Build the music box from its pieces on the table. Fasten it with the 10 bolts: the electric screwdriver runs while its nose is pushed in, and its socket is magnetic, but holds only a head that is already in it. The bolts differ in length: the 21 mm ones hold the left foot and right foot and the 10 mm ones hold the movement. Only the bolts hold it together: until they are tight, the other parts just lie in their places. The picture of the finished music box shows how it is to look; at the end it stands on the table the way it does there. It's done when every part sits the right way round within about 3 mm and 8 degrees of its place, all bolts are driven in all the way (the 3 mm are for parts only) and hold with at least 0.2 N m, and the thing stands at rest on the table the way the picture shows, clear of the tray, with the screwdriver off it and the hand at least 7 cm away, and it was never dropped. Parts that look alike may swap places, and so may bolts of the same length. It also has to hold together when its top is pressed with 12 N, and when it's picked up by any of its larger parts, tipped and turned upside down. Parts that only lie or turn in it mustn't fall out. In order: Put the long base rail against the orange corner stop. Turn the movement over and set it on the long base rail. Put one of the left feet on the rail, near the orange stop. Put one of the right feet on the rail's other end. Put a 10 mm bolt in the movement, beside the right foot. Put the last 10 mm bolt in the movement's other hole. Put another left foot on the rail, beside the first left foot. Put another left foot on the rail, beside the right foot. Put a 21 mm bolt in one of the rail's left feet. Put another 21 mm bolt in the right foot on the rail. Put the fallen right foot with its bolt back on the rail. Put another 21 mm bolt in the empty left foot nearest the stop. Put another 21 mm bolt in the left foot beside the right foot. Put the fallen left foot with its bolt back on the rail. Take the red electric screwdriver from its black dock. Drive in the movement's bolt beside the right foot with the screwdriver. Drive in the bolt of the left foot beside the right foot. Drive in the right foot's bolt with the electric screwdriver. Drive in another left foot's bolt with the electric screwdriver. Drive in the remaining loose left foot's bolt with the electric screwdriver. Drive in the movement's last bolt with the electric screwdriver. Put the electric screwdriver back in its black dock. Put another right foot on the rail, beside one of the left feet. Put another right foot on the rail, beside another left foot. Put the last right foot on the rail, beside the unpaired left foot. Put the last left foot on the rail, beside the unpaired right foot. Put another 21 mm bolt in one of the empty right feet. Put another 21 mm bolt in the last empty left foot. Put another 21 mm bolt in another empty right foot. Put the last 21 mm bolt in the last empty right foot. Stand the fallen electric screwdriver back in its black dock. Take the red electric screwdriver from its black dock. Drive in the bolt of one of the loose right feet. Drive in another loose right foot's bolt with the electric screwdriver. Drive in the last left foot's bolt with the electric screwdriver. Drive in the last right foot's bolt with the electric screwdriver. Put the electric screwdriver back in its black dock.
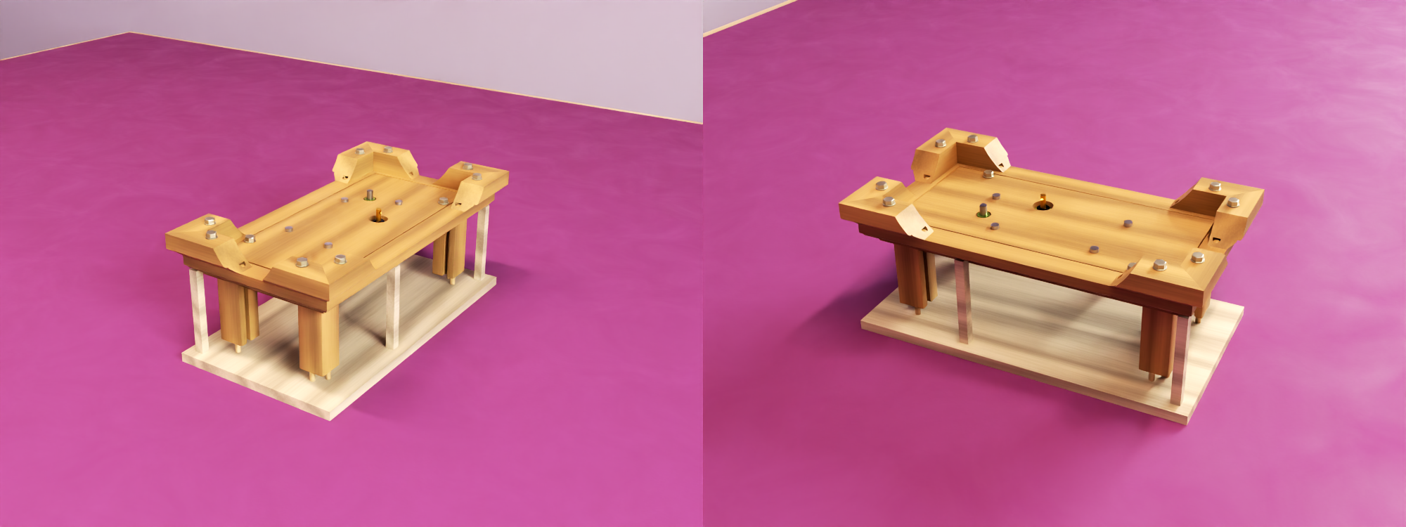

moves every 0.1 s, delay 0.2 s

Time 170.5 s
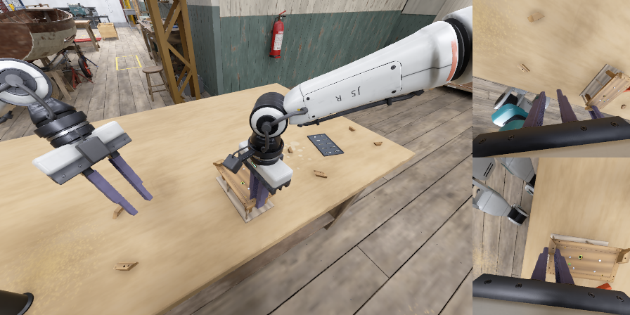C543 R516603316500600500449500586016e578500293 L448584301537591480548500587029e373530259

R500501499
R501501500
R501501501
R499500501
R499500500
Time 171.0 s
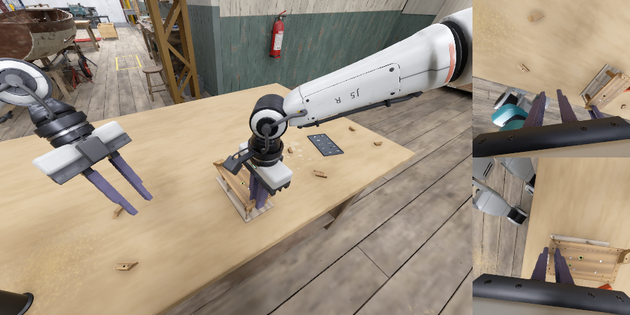C543 R516603316500600500449500586016e578501293 L448584301537591480548500587029e373530259

R500501499
hold
R501502500
hold
R500501500
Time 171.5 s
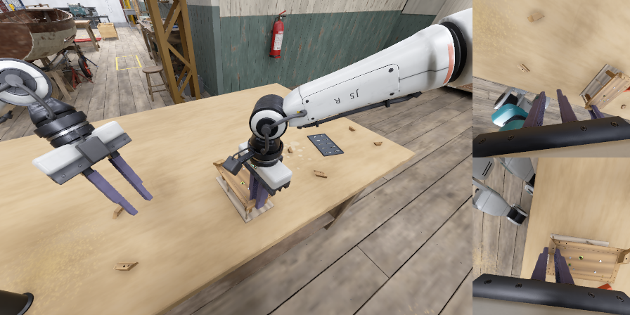C543 R515603316500600500449500586016e577501293 L448584301537591480548500587029e373530259

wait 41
R499502500
hold
hold
hold
hold
hold
hold
hold
hold
hold
hold
hold
hold
hold
hold
hold
hold
hold
hold
hold
hold
hold
hold
hold
hold
hold
hold
hold
hold
hold
hold
hold
hold
hold
hold
hold
hold
hold
hold
hold
R500502500500500500515
R500502500500500500509
hold
hold
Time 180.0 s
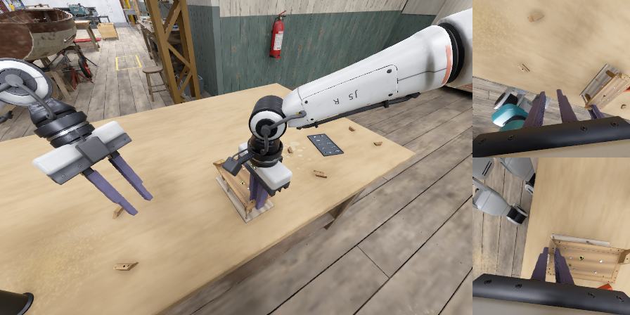C543 R515604316500600500449500586016e577501294 L448584301537591480548500587029e373530259

hold
hold
hold
hold
R500500500500500500504
hold
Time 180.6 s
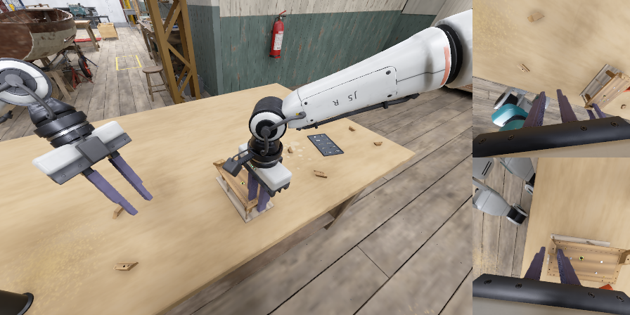C543 R516604316500600500449500586025e577501294 L448584301537591480548500587029e373529259

R500499500
R500498500
R500495500
R502488499499500501500
R505481498499500502505
R512477496498500504500
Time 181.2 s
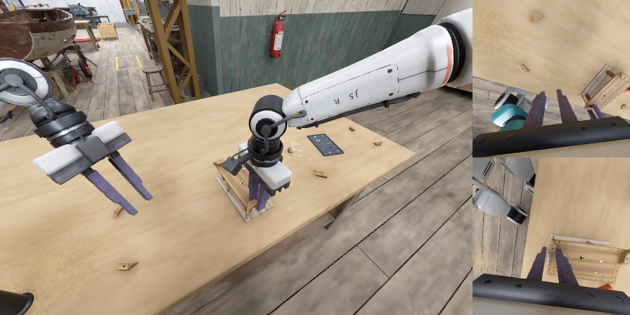C543 R516603316500600500449500586025e578500293 L448584301537591480548500587029e373530259

R521477493496500506500
R530480491494500509500
R537484488492500512500e557513474
R541486487491499513500
R541487486491499512500
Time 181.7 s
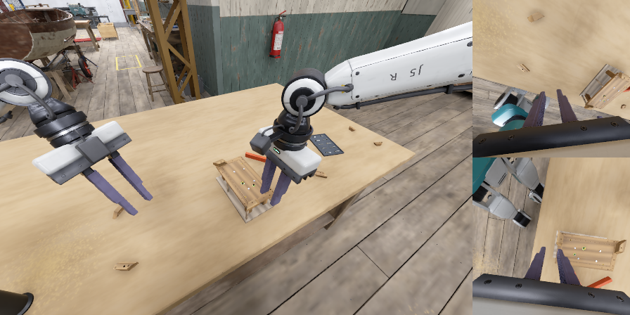C543 R527591312488599493449500586030e602501283 L448584301537591480548500587029e373530259

R538489487492500511500
R533490489493500510500
R525493492495499507500
R516496495496499504500
R507498498
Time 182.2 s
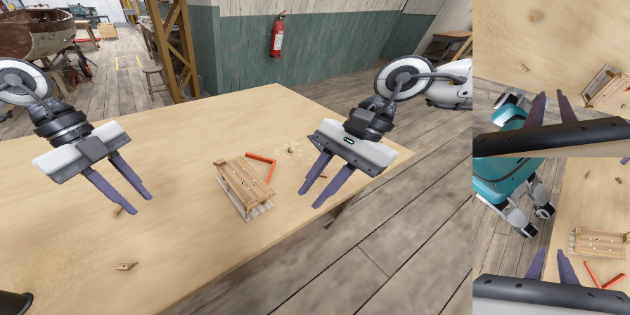C543 R547584306466592480448499585030e624514266 L448584301537591480548500587029e372529259

hold
hold
hold
hold
B500500498
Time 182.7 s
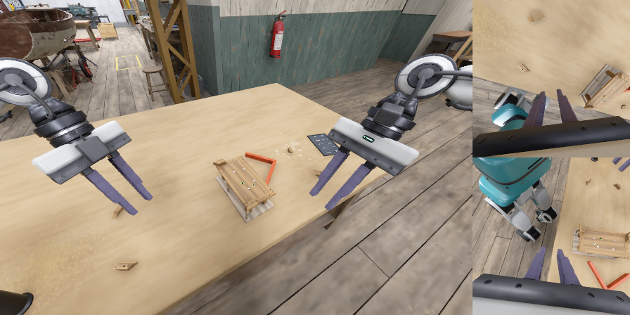C543 R550583305464590477447501585030e625515265 L448584301537591480548500587029e373529259

R502500499500501500500 L502500501500501500500 B500500492
R506500497500502500500 L506500503500502500500 B500500483
R510500495500503500500e508502488 L510500505500503501500 B500500474
R512500494500504501500 L512500507500503501500 B500500466
R512500493500504500500 L512500507500504500500 B500500458
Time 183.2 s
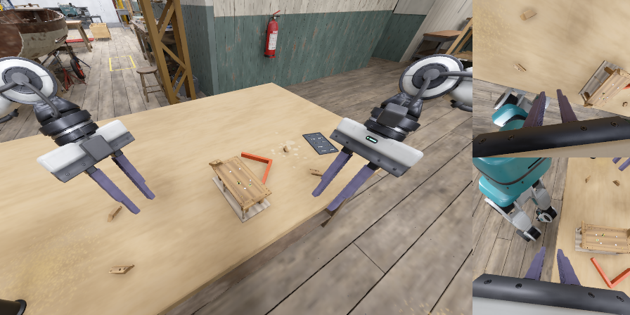C543 R554583302463591479452501588030e628515260 L452584304536591478553500585029e376529265

R511500493500503500500 L512500506500504500500 B500500450
R511500493500503500500 L511500505500503500500 B500500443
R511500494500503500500 L511500505500503500500 B500500437
R509500494500503500500 L510500505500503500500 B500500432
R508500494500503500500 L508500504500503500500 B500500427
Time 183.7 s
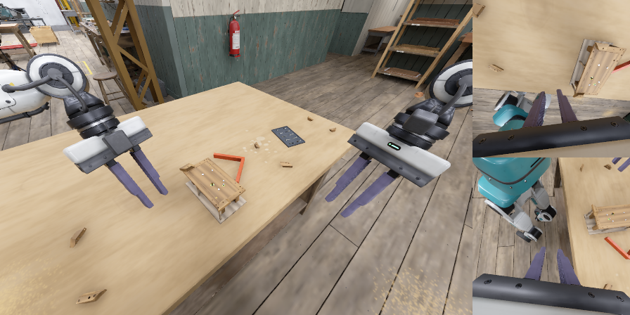C543 R561586296461590483460500592030e632522247 L460586306533591474560501580029e381530274

R507500495 L507500503 B500500424
R505500496500501499500 L507500503501502500500 B500500422
R504500497499502499500 L505500502 B500500420
R503500498 L503500501 B500500419
R502500499 L502500501 B500500419
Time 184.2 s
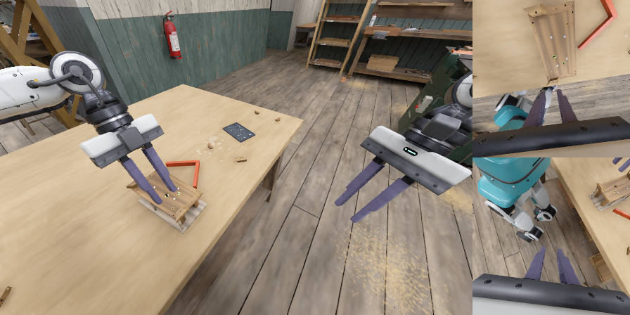C543 R564582292460590486468500595030e632522238 L464583311531591472567500574029e384527284

B500500421
R499500500 L499500499 B500500423
R497500501500499500500 L497500498 B500500427
R496500503 L496500498500499500500 B500500431
R495500504500498500500 L494500498500498500500 B500500436
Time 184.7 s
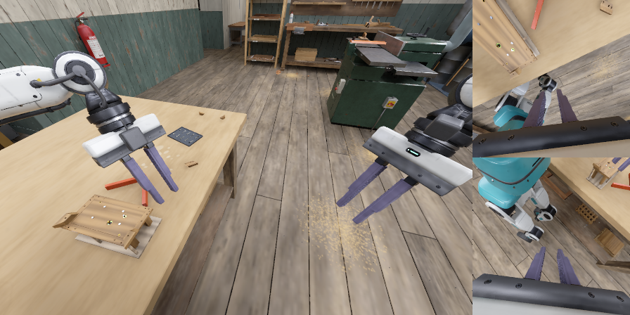C544 R567585294460590484463500593030e638524244 L466585308532591473563500577029e387529278

R494500504500498500500 L493500497500498500500 B500500442
R493500504500498500500 L492500497500497500500 B500500449
R491500505500497500500 L491500496500497500500 B500500457
R490500507500496500500 L489500495500497499500 B500500465
R489500507500496500500 L488500494500497499500 B500500473
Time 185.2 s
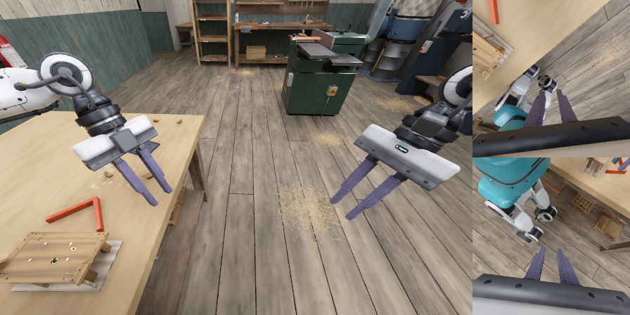C543 R563580295461590482459500591030e635517248 L462581304534591475559501581029e383525270

R489500506500497500500 L488500494500496500500 B500500481
R489500506500497500500e490490513 L489500494500496500500 B500500490
R488500507500496500500 L489500494500497500500 B503500497
R489499506501497500500 L489500494500497500500 B511500500
R493500505500498500500 L492500497 B522500500
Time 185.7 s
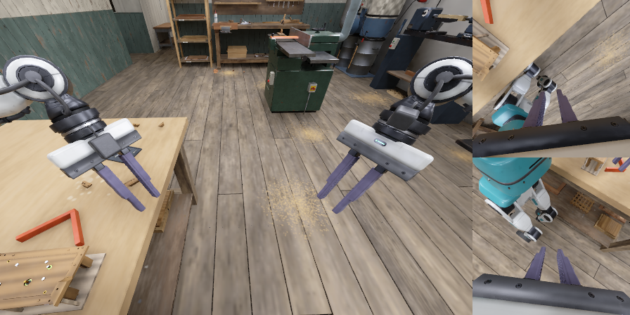C544 R549586305463590478450500586030e623518264 L447586304536591479551500586029e371532264

R496501503 L497501499499499500500 B534500500
R498501502500499500500 L499501500 B544500500
L499501500 B552500500
B558500499
B563500499
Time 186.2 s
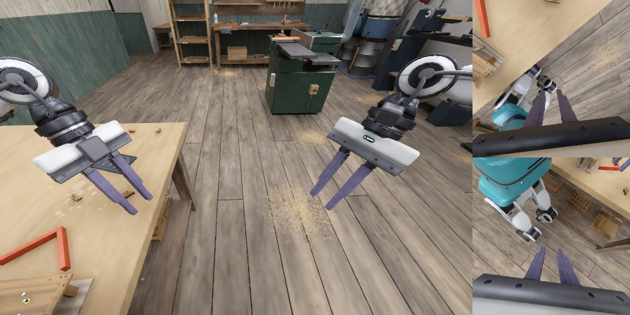C543 R549583310464590478448500585030e624514271 L447583307537591479549500587029e372530266

B565500500
R500500501 B564500500
B561500500
B556500500
B549500500
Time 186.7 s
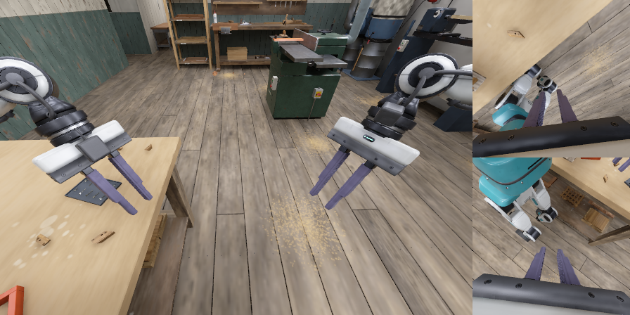C543 R550583311464590477447500585030e625514271 L448584308537591479549500587029e373530266

B541500499
R500500499 B531500499
B520500500
B508500501
B501500503
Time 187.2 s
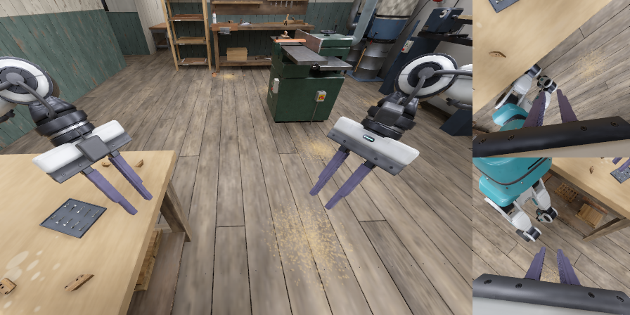C543 R547584305464590477448500585030e621514265 L445584303537590478550501587029e369530261

R498499500 L498499498501499500500 B499500508
R494500503500499500500 L495500497500498500500 B500500515
R491500505500497500500 L492500496500497500500 B500500523
R490500505500497500500 L490500494500497500500 B500500530
R490500504500497500500 L490500493500497500500 B501500535
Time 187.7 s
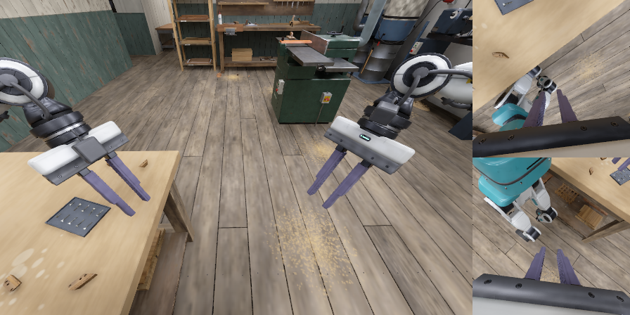C543 R543584306464590476445500583030e618514268 L441584299537591480546500589029e367531255

R491500504500497500500 L491500494500497500500 B501500541
R491500504500497500500 L492500495500497500500 B500500547
R491500504500497500500 L492500494500498500500 B500500553
R491500503 L492500494500498500500 B500500558
R492500503500498500500 L493500496500497500500 B500500562
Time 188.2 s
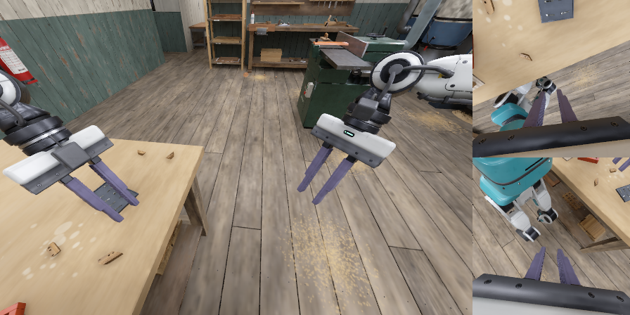C543 R542587311467590473438501578030e618515279 L441587295539591484538500592029e370535246

R493500503501498500500 L494500495 B500500566
R493500503501498500500 L494500495500498500500 B500500571
R493500503500498500500 L494500496 B500500575
R494500502500498500500 L495500496500498500500 B500500577
R495500501 L496500496 B500500579
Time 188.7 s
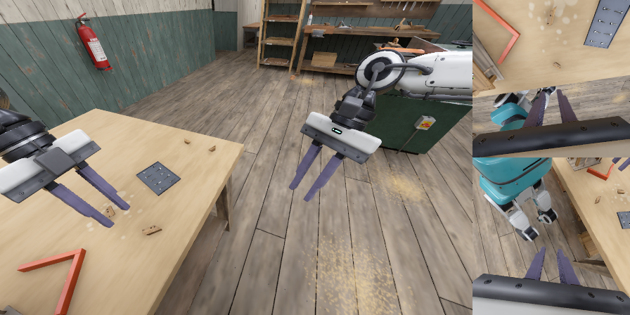C544 R534582313469590471433501574030e612509284 L435582291540591487532500595029e367531238

R496500501500499500500 L497499497 B500500581
R497500502500499500500 L497500498499499500500 B500500583
R497500501 L498500498 B500500583
L498500498 B500500583
R499500500 B500500583
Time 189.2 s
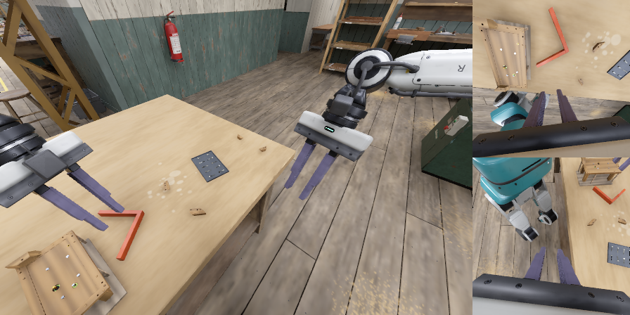C543 R530581315470590470431501572030e608509289 L431581290541590487529500596029e364531235

B500500583
R501500500 L501500501 B500500581
L502500501 B500500579
R503500499 L503500501500501501500 B500500576
R504500499e503497496 L503500502 B500500573
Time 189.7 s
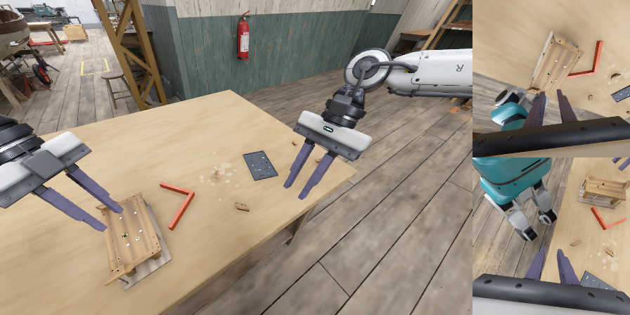C543 R530584313469590470431501573030e608511286 L431584288541590487529500596029e364533234

R505500498500501500500 L503500503500501500500 B500500570
R504500498500502500500 L503500503500501500500 B500500566
R505500498500502500500 L505500503500502500500 B500500562
R507500498501502500500 L506500504500502500500 B500500557
R508500497500502500500 L506500505500502500500 B500500551
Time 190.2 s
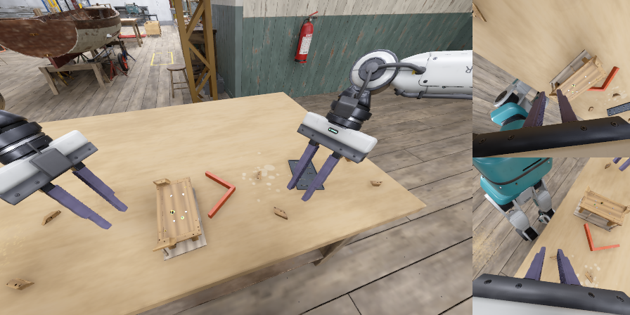C543 R532584310468590471434501575030e610511281 L433585291540591486534500594029e364533239

R508500497500502500500 L506500505500502500500 B500500545
R508500497500503500500 L507500505500503500500e504494510 B500500540
R508500496500503501500 L508500505500503500500 B500500534
R509500496500503501500 L508500506500502500500 B500500528
R509500496500503500500 L509500506500503500500 B500500521
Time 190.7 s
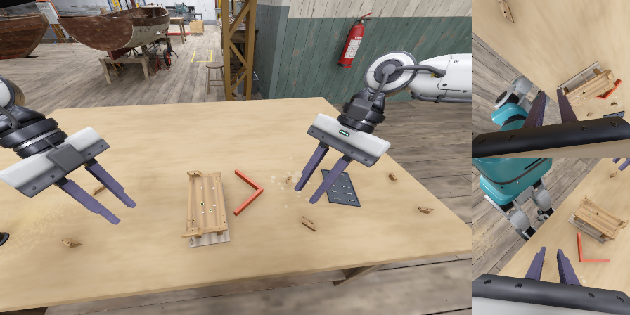C544 R541591307466590474439500579030e618519274 L440591293539591483539500592029e368538245

R510500496500503499500 L509500506500503500500 B500500514
R510500495500503500500 L509500506500503500500 B500500507
R510500495500503500500 L509500506500503500500
R508500496500502500500 L508500505
R505500498500501500500 L505500503500502500500
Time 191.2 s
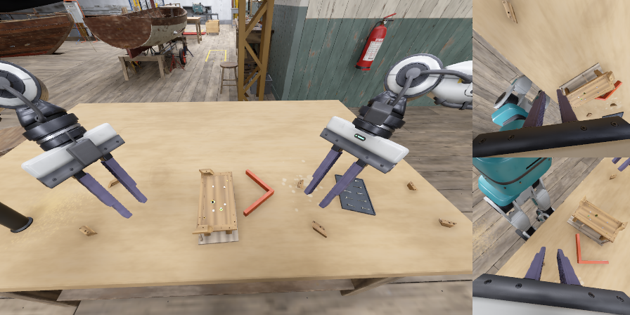C543 R544583301464591477447500585030e619513261 L442583296537591479548501588029e367529254

R503500499 L502500502
L501500501
hold
hold
hold
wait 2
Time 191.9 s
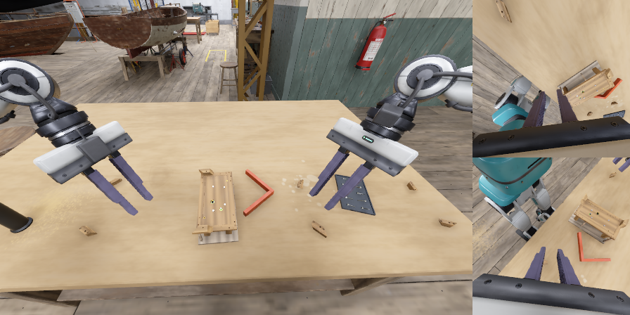C543 R545583300464591478448500585030e620514260 L443583297537591479549501587029e368528256

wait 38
R502501501500501500540 L500500500500501500491
R506503504500502498540 L501501501501503499500
R512506510501504496540 L502501502503505498500
R520511516501508494540e504508499 L502502503505508496500
R529515521502511493540 L503503503506512495500
R534517526503513492540 L504504504507514494500
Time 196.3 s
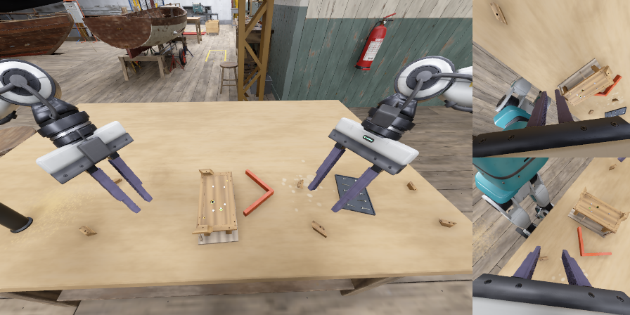C543 R551585304467593481454502589070e621515260 L444583298538590479556495583020e368529256

R536518528503514491500 L504504504508515493500
R537518528503515490500e502510500 L503503504508515493500
R537518528504515491500 L504503505508514494500
R537518529504515491500 L504504505508514494500
R537517529505515491500 L504504505509514494500
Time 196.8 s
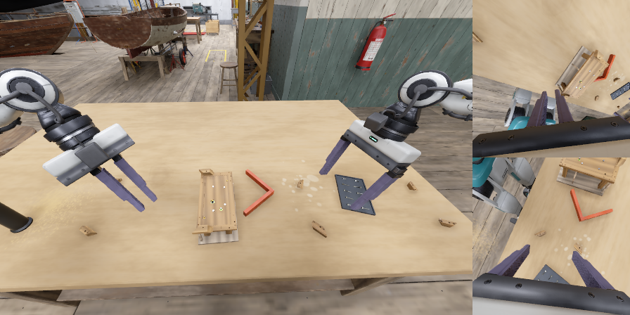C543 R570595318479598493480503598110e622520259 L446585300543588481575477562020e368532257

R536518528506515492500e501509502 L503504505509514494500
R537518528506515493500 L504504504509514494500
R538518528506515493500 L505503504509514494500
R536516527506514493500 L504503504510514494500
R534515525506513494500 L504503504510514494500
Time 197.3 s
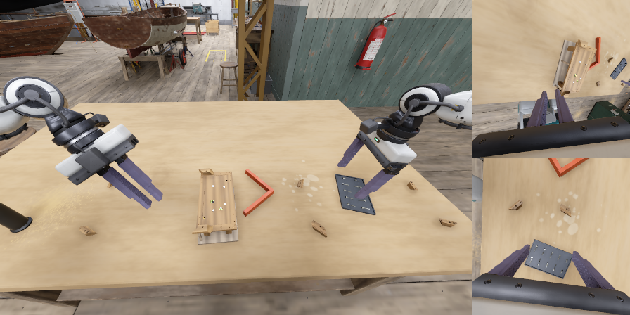C543 R591604334493600506509495599110e622523261 L448587303548586483584459535020e368534257

R530513522506512495500 L503504504510514494500
R521510516505508496500 L504504505510514494500
R512506510503505497500 L504504505510514495500
R505502505 L504504505510514495500e500501501
L504504504510513494500
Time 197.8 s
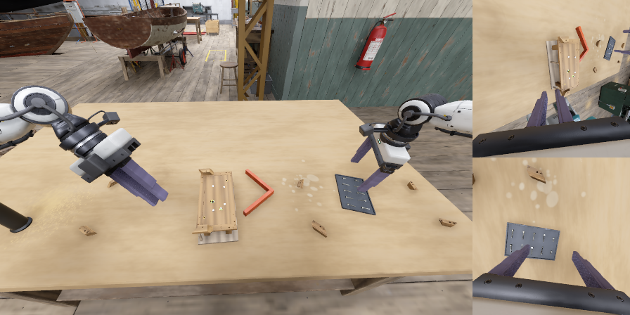C543 R604611343503599514526485595110e621525264 L450589305553583485584446502020e368537257

L504503504511513494500
L503503504511513495500
L503503505511513495500
L504504505511513495500
L504503505511513495500
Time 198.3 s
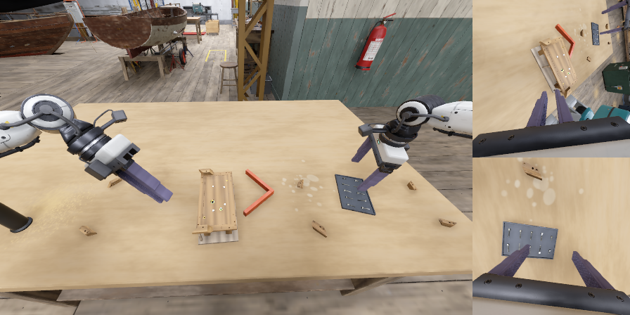C543 R605611344504599515526485595110e621525264 L452591308559580487575441470020e368539257

L504503504512513495500
L504503505512513495500
L503504505512512495500
L503504505512512495500
L504504504512512495500
